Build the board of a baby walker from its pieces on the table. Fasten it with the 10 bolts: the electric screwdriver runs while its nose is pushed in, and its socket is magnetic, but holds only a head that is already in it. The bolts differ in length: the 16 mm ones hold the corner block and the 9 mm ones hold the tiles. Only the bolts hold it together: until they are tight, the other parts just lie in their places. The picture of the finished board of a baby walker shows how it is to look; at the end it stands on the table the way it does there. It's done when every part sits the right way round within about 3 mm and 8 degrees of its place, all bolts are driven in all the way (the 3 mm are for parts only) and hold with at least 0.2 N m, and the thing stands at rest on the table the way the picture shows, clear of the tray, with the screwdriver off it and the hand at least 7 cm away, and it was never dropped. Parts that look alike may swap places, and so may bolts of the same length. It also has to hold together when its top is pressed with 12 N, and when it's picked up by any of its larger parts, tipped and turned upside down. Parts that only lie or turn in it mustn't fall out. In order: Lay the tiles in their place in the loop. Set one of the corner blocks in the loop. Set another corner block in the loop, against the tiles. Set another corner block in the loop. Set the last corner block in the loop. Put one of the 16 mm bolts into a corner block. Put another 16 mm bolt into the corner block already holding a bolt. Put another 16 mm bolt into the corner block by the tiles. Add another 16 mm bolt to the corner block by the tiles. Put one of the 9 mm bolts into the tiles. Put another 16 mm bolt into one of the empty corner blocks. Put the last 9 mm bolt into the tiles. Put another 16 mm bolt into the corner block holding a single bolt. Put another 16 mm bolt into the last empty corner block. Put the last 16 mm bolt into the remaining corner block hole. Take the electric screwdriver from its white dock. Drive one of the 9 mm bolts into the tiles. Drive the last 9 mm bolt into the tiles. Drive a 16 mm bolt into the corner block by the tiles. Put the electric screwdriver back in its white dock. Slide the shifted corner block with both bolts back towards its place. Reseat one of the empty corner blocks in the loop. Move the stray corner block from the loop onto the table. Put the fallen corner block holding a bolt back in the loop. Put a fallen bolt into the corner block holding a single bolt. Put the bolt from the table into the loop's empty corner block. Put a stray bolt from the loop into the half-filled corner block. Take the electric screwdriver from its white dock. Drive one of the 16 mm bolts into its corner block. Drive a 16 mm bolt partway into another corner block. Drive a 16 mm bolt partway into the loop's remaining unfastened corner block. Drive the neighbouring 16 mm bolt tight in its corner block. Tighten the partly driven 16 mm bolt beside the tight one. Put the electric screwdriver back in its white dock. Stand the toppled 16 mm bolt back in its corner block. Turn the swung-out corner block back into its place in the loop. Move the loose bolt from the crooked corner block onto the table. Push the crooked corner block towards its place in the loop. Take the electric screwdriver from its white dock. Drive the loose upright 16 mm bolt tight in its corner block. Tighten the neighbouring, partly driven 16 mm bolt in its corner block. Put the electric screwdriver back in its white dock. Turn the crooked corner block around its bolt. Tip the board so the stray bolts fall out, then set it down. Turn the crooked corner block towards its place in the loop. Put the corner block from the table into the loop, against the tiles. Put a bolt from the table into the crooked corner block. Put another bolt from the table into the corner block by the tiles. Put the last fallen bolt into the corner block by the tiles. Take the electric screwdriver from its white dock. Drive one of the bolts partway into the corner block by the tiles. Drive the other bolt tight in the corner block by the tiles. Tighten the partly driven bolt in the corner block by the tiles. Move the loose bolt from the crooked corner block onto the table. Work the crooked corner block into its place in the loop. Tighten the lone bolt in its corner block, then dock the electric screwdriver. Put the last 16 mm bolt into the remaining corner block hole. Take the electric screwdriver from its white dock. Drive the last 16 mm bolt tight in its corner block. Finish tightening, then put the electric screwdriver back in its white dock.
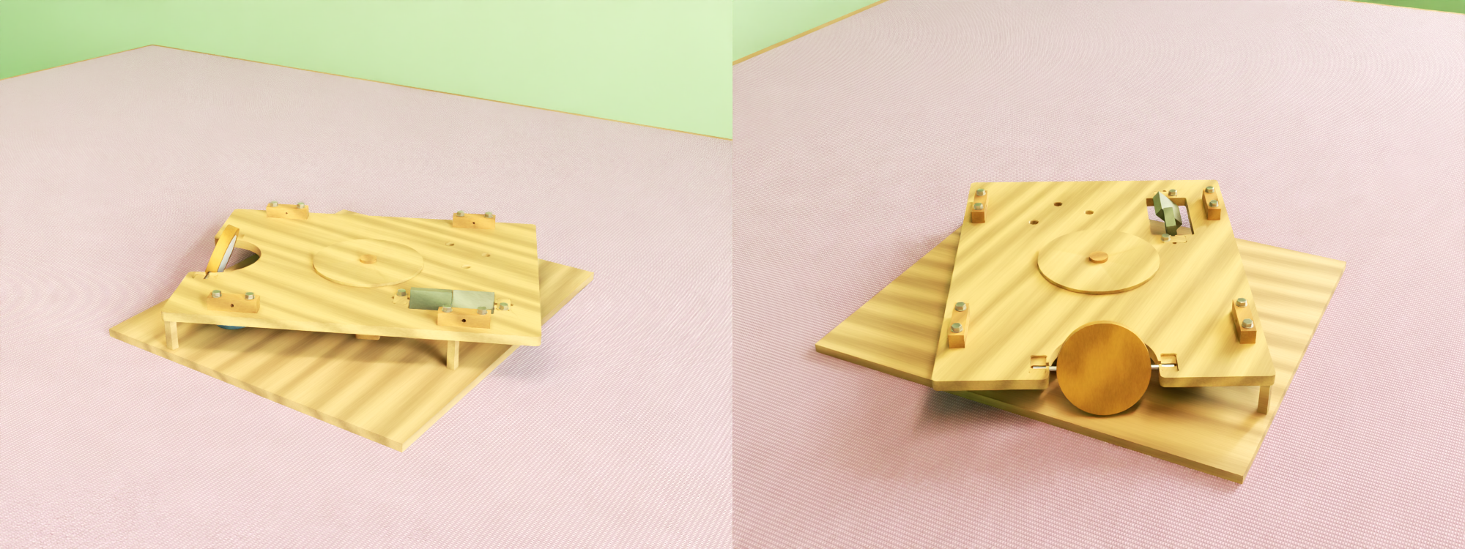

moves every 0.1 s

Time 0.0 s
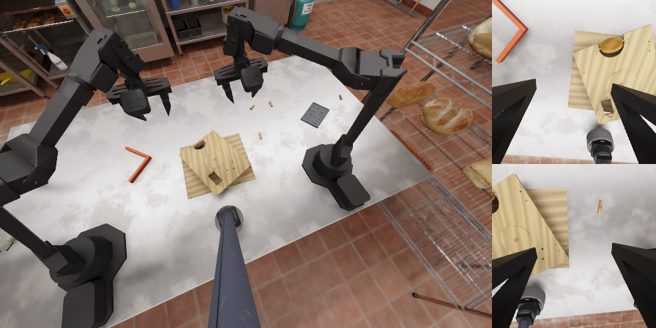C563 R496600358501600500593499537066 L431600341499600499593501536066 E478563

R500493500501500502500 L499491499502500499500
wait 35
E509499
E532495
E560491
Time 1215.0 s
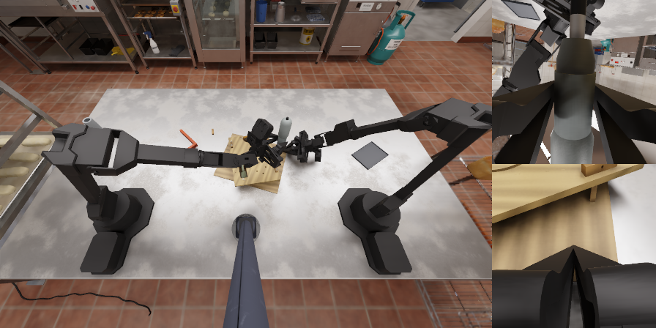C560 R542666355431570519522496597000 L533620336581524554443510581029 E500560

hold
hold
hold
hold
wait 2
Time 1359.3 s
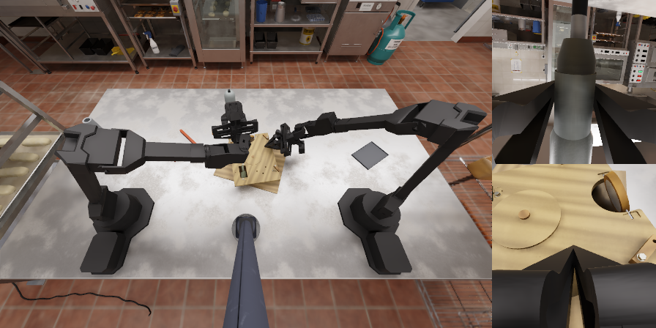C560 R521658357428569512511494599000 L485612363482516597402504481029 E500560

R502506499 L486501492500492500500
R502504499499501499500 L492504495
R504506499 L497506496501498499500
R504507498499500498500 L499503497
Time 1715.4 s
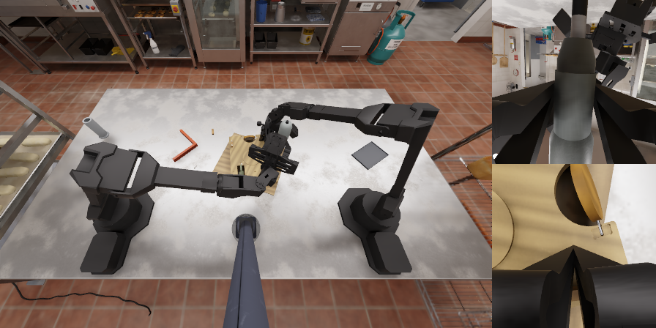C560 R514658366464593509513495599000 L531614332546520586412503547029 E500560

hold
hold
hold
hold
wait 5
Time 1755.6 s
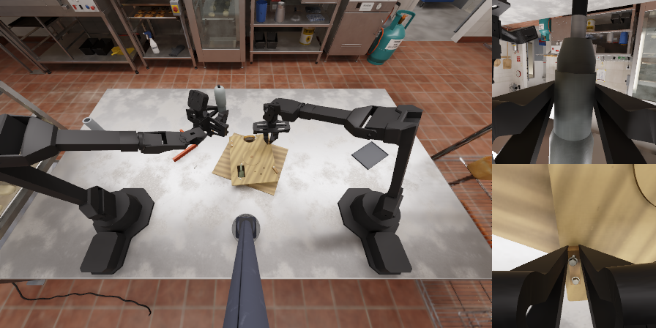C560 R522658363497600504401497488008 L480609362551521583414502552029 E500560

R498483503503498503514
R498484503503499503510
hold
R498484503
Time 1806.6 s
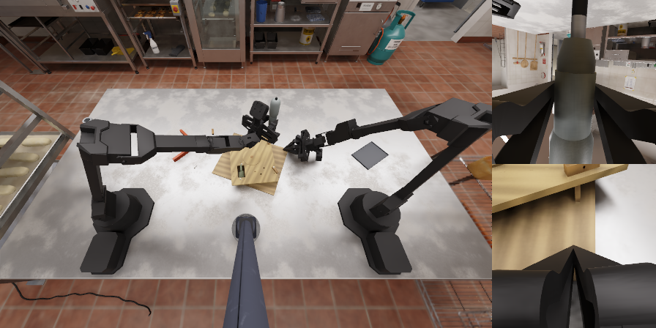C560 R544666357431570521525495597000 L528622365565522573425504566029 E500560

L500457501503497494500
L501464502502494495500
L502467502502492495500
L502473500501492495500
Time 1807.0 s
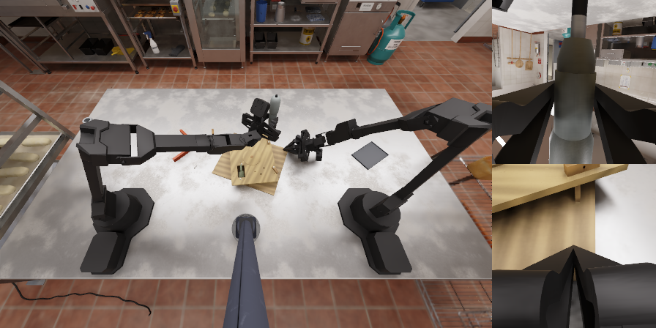C560 R544666357431570521525495597000 L527619366562521576422504562029 E500560

L502481499501495497500
L501488499501497498500
L500489500
L500488501
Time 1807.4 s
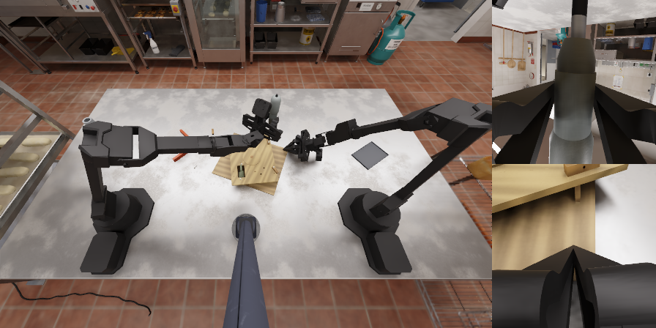C560 R544666357431570521525495597000 L527619365558522578419504559029 E500560

hold
L500487500
hold
hold
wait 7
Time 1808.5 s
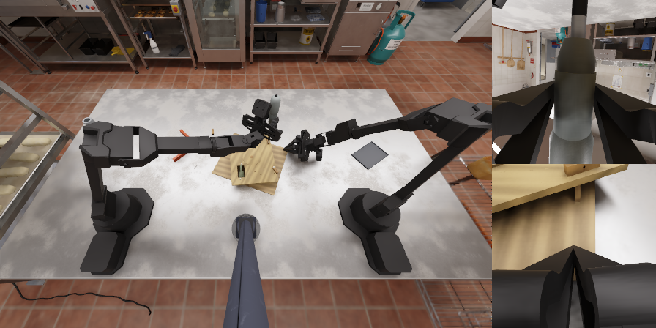C560 R544666357431570521525495597000 L527619365558522578419505559029 E500560

hold
hold
hold
hold
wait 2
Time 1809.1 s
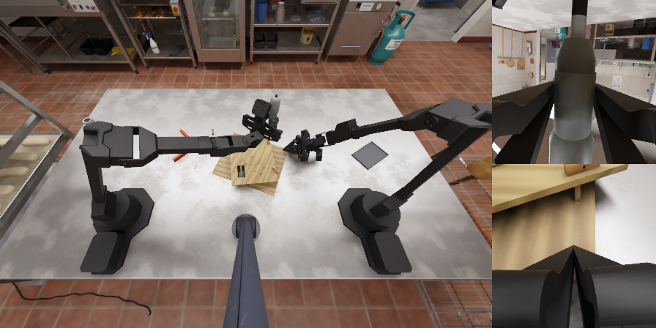C560 R544666357431570521525495597000 L527620365558522578419505559029 E500560

hold
hold
hold
hold
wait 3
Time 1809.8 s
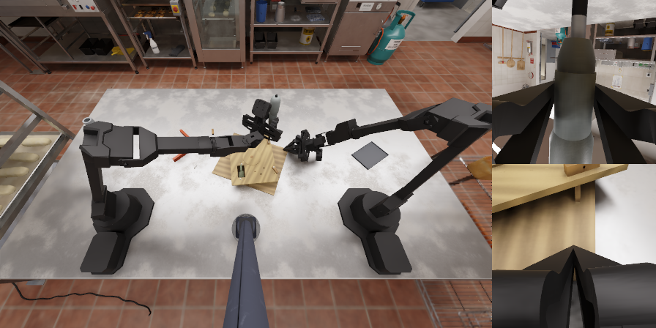C560 R544666357431570521525495597000 L527620365558522578419505559029 E500560

hold
hold
hold
hold
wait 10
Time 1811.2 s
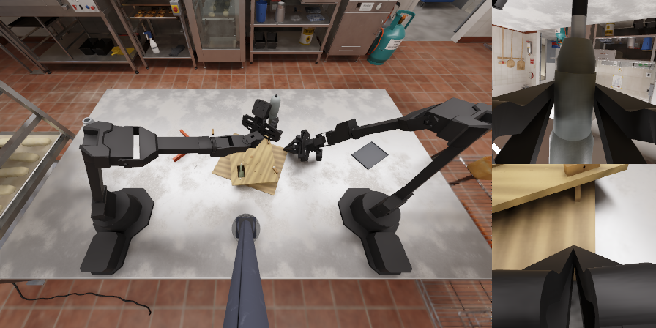C560 R544666357431570521525495597000 L527620365558522578419505559029 E500560

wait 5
L501484500
L505482501
L507480501
L508480501
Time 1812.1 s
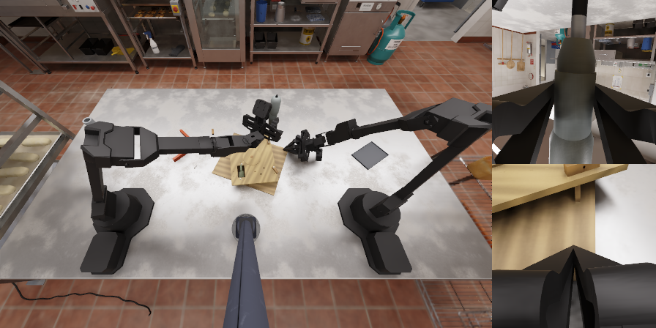C560 R544666357431570521525495597000 L528620366558522579419504558029 E500560

hold
L505483499
hold
hold
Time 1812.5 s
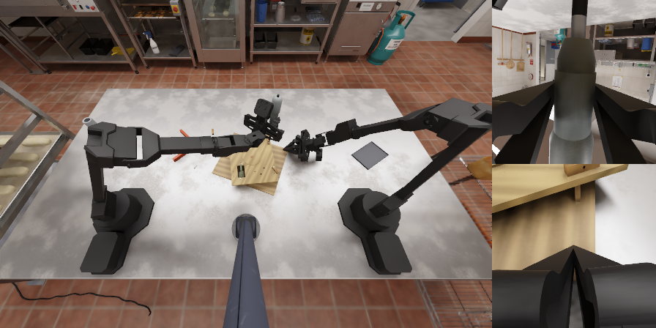C560 R544666357431570521525495597000 L529620366558523579419504558029 E500560

hold
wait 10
L502482500
L500485499
L498489498
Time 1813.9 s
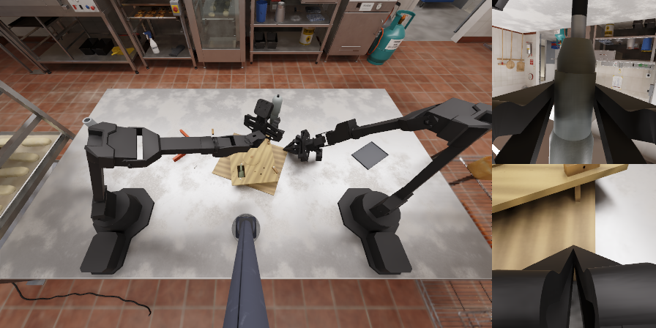C560 R544666357431570521525495597000 L529620366558522579419504558029 E500560

L497491497
L497490498
L498487498
hold
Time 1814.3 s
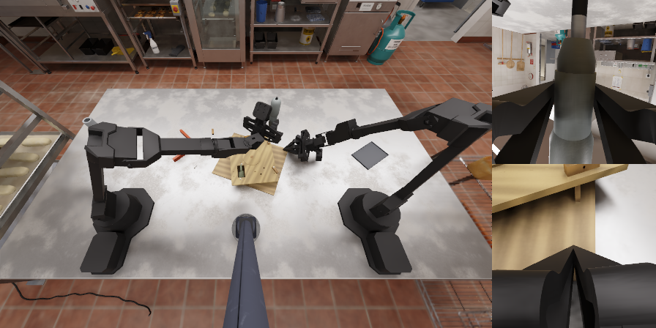C560 R544666357431570521525495597000 L528622365558522579419504558029 E500560

L499485499
L499485499
L500485499
hold
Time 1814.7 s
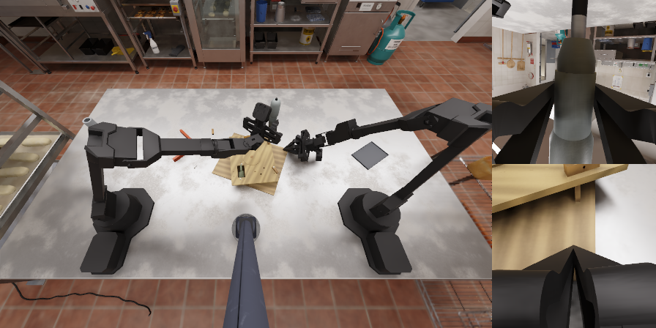C560 R544666357431570521525495597000 L528623365558522579419504558029 E500560

L500486500
hold
hold
hold
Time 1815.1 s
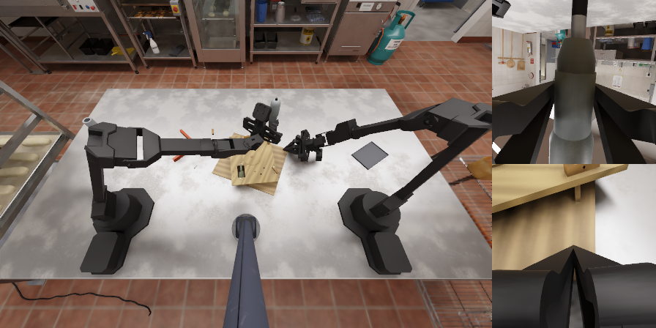C560 R544666357431570521525495597000 L528623365558522579419504559029 E500560

hold
hold
hold
hold
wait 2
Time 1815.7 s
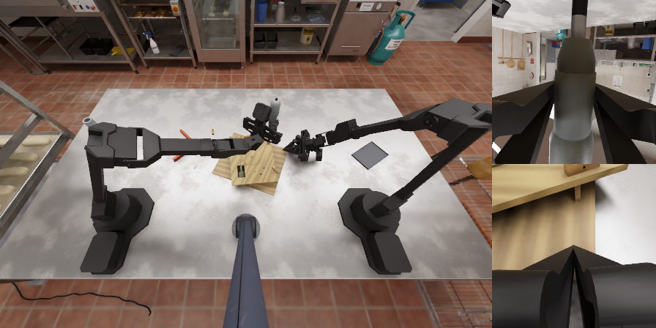C560 R544666357431570521525495597000 L528623365558522579419504559029 E500560

hold
hold
hold
hold
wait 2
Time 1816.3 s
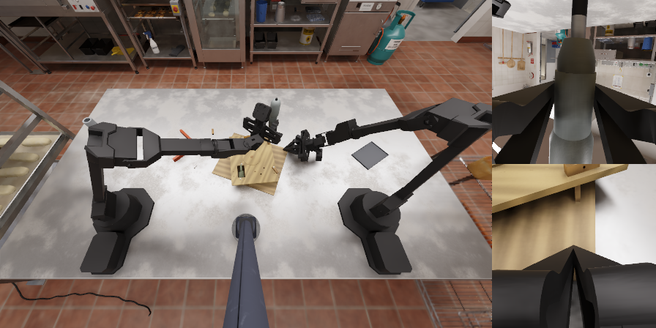C560 R544666357431570521525495597000 L528623365558522579419504559029 E500560

hold
hold
hold
hold
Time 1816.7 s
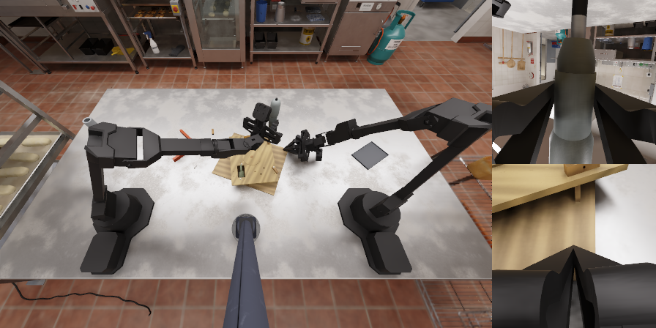C560 R544666357431570521525495597000 L528623365558522579419504559029 E500560

hold
hold
hold
hold
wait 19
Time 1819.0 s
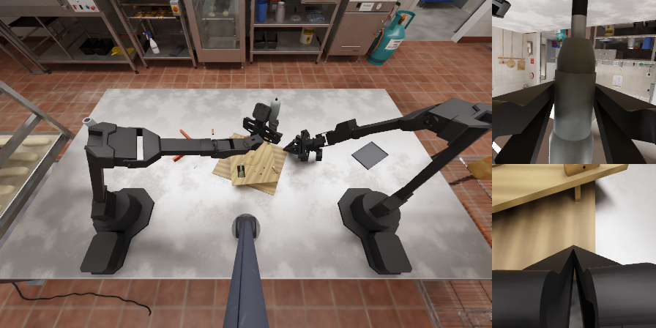C560 R544666357431570521525495597000 L528623365558522579419504559029 E500560

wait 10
L500488500501500498500
L499493500501500499500
L499498500500500500500
L499502500
L498507500499500501500
L498511500
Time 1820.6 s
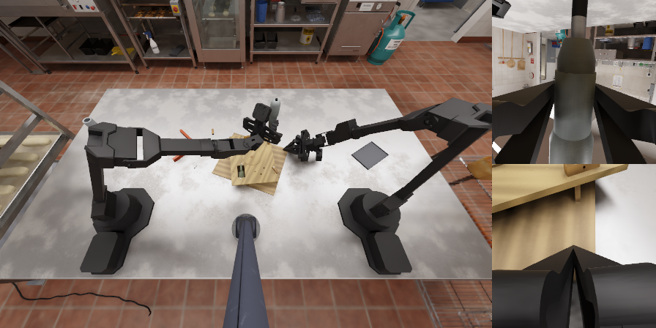C560 R544666357431570521525495597000 L528623365558522579419504559029 E500560

L498513500498500502500
hold
L499511499
hold
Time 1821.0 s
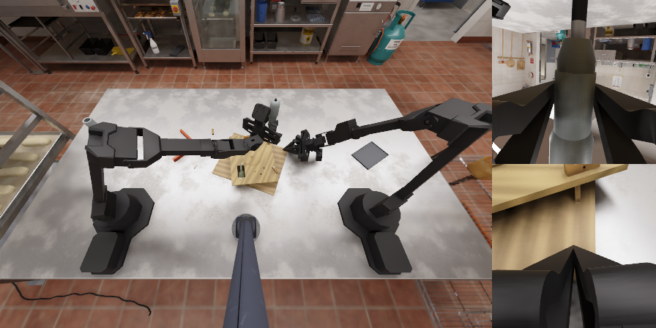C560 R544666357431570521525495597000 L527624365558522579419505558029 E500560

L499511498
hold
hold
hold
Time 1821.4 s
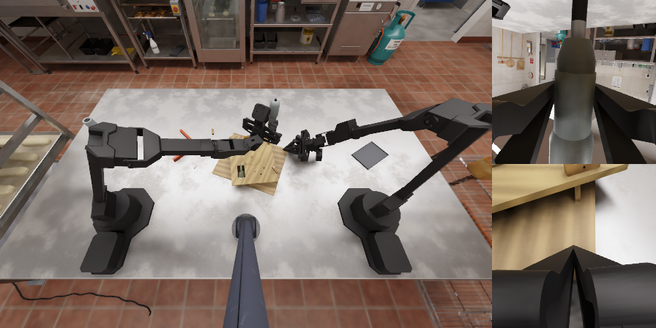C560 R544666357431570521525495597000 L527624365558522579419505558029 E500560

hold
L499511498
hold
hold
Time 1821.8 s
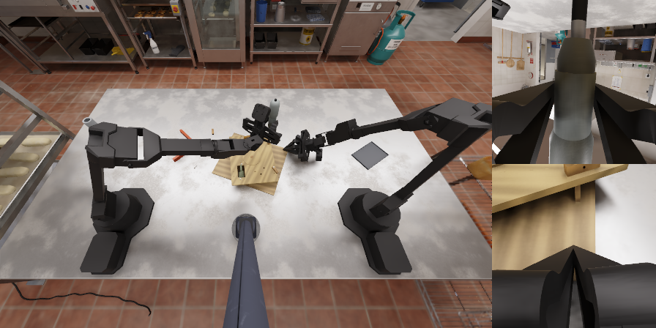C560 R544666357431570521525495597000 L527624365558522579419505558029 E500560

hold
L500511498
hold
L500511497
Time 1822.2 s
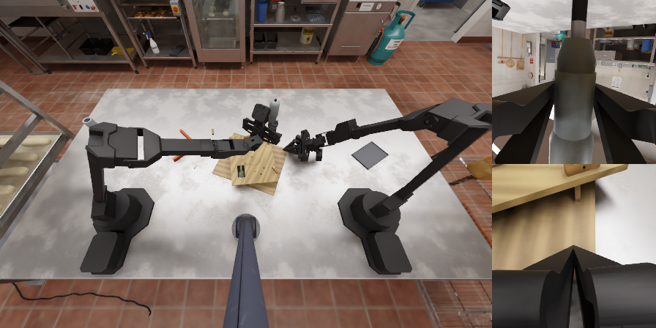C560 R544666357431570521525495597000 L527624365558522579419505558029 E500560

L500511497
hold
hold
hold
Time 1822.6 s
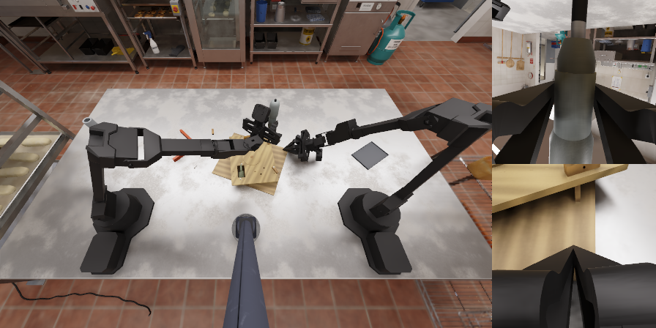C560 R544666357431570521525495597000 L527624365558522579419506558029 E500560

hold
hold
hold
hold
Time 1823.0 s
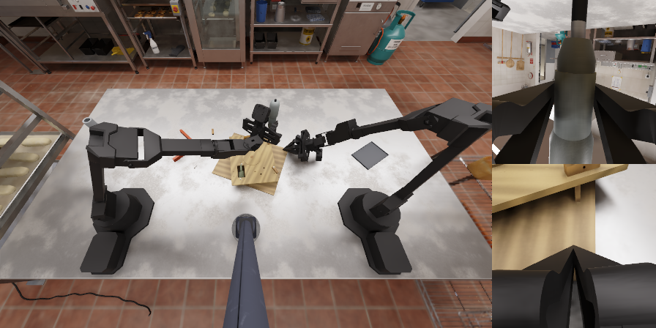C560 R544666357431570521525495597000 L527624365558522579419506558029 E500560

hold
hold
hold
hold
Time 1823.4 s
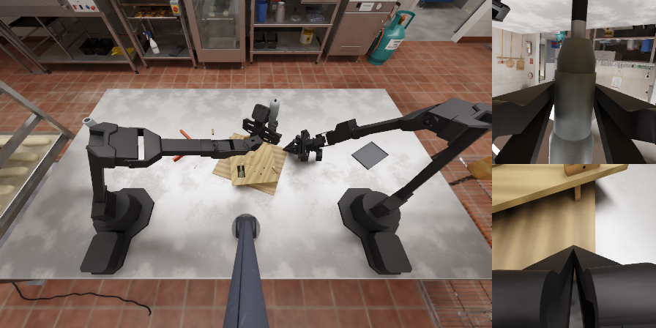C560 R544666357431570521525495597000 L527624365558522579419506558029 E500560

hold
L500510497
L499510498499500502500
L499511499
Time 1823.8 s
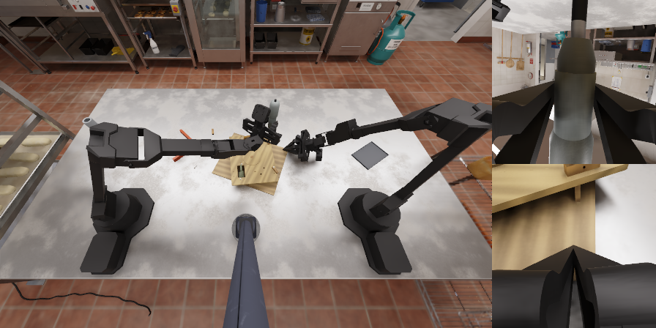C560 R544666357431570521525495597000 L527625365558522579419506558029 E500560

hold
L498510499
L498510500
hold
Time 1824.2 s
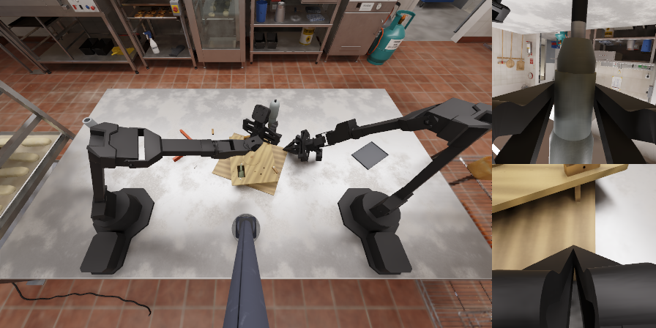C560 R544666357431570521525495597000 L527625365558522579419505558029 E500560

hold
hold
hold
hold
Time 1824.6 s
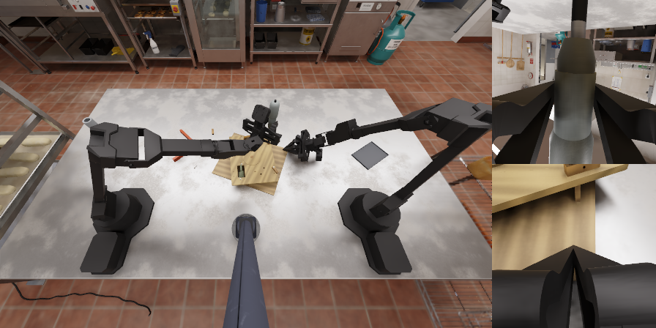C560 R544666357431570521525495597000 L527625365558522579419506558029 E500560

L498510501
hold
hold
hold
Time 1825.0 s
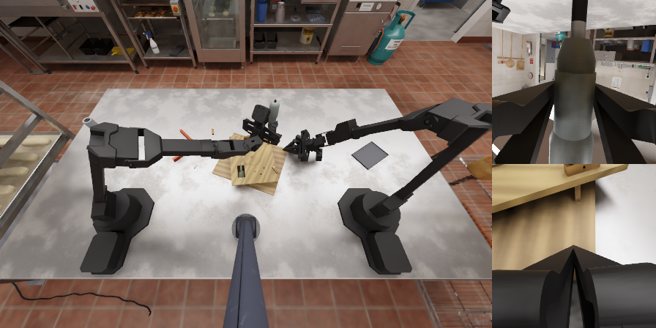C560 R544666357431570521525495597000 L527625365558522579419506558029 E500560

L498510501
hold
hold
L498511501
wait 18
L498502501499499500500
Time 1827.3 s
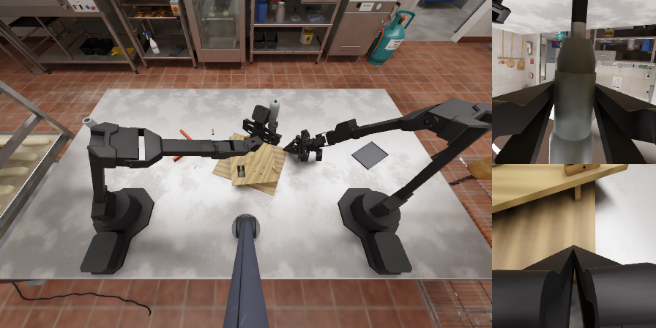C560 R544666357431570521525495597000 L527625365558522578419505558029 E500560

L498489501500500498500
L499476500501500496500
L500464501502500494500
L500458501503500493500
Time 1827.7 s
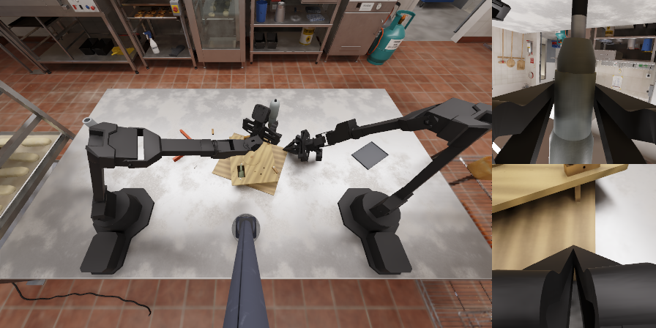C560 R544666357431570521525495597000 L527624365558522579419505558029 E500560

L500454501503500492500
L500449500504500492500
L500445500
L500442499
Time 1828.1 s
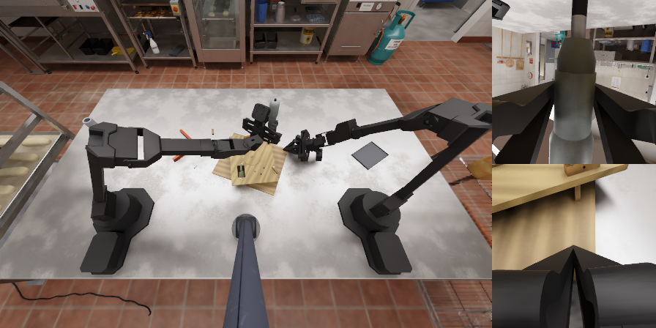C560 R544666357431570521525495597000 L527623365558522579419506558029 E500560

L500440499
L499444499
L500450499502501494500
L500455504503499495500
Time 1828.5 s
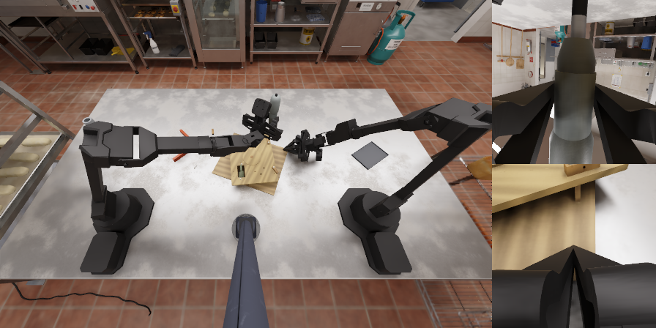C560 R544666357431570521525495597000 L527618365558521579419505558029 E500560

L501461511503496497500
L500465516504493497500
L498474518504492497500
L497489515502493498500
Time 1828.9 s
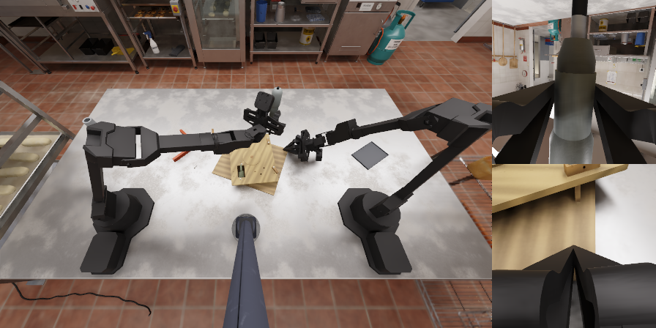C560 R544666357431570521525495597000 L527614369553520582416503554029 E500560

L497497510502496498500
L498496506
L499492503502499498500
hold
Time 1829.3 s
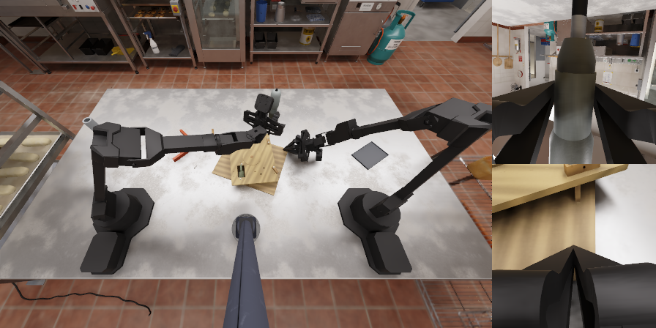C560 R544666357431570521525495597000 L527617370551520583415503552029 E500560

hold
hold
hold
hold
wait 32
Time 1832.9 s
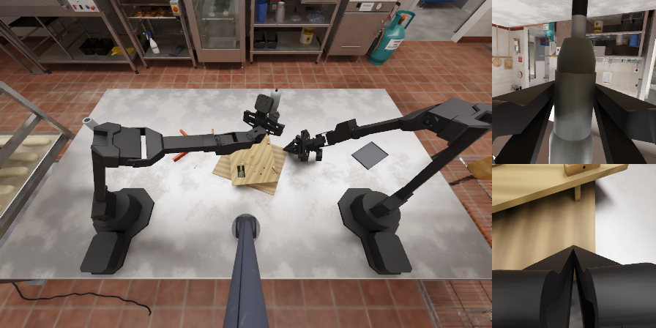C560 R544666357431570521525495597000 L527617370551520584414503552029 E500560

hold
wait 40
L499485501
L500489500
L500493499
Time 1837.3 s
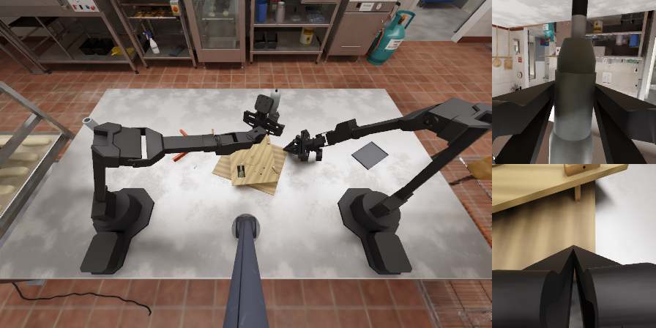C560 R544666357431570521525495597000 L527618371551521584414503551029 E500560

L499496500
L499498500
L500497500
L500495501
